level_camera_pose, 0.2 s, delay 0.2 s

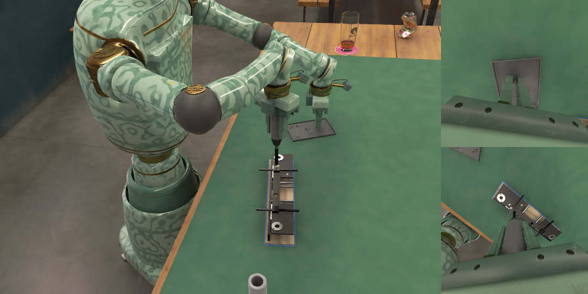R 94 671 903, -1 100 -1, 70 0 -72, 33. L 261 835 1154, 0 100 0, -15 0 -99, 10. Base. Camera 856, -5 62 78, 100 9 0
R523668476499600499570500428033 L565709538500600500485500401010 B500500500

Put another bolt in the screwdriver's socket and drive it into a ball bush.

R523667476499600499570500428001 L563707539500600500485500401009
